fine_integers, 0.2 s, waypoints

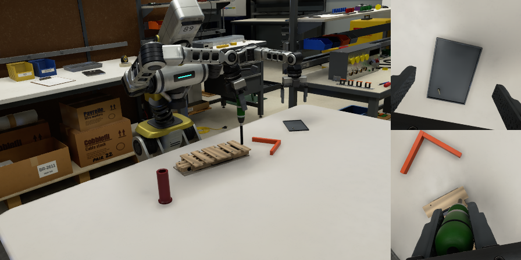R 418 47 983, 11 24 -97, 91 -42 0, 31. L 316 522 885, 0 -1 -100, 65 76 0, 100. Base. Camera 1396 -961 1398, -74 58 -34, 63 77 -7
41778,4676,98273,-25127,-16090,-3385,3104,31620,52184,88453,10803,29444,-55,10037,0,0,0

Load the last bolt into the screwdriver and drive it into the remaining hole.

41774,4669,98257,-25035,-16184,-3344,2112,31663,52130,88450,10808,29449,-41,10037,-13,9,6
